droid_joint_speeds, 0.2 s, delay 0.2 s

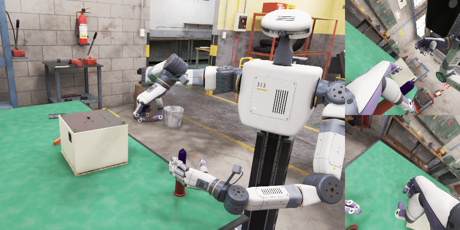R joints 77 67 -59 124 58 -103 76, 497 -329 305, 0 0 -100, 87 -50 0, 14, tips 17 27 106, 17 67 108, 7 44 74, -10 40 66, -21 39 60. L joints 31 6 -52 75 131 -47 -12, 439 -189 173, -64 -76 11, -77 62 -15, 96, tips 15 12 123, 21 -106 124, 4 -106 125, -13 -107 122, -28 -104 102. Torso joints 680. Base. Camera 1241 236 655, -80 -50 -32, -55 84 5

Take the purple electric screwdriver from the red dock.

[0.00, -0.01, 0.00, 0.00, 0.00, 0.00, 0.00, 0.86, 0.000, 0.000, 0.000, 0.000, 0.000, 0.000, 0.000, 0.000, 0.000, 0.000, 0.000, 0.000, 0.000, 0.000, 0.000, -0.12, -0.21, -0.14, 0.05, -0.17, 0.24, -0.01, 0.00, 0.000, 0.000, 0.000, 0.000, 0.000, 0.000, 0.000, 0.000, 0.000, 0.000, 0.000, 0.000, 0.000, 0.000, 0.000, 0.000, 0.000, 0.000, 0.00]
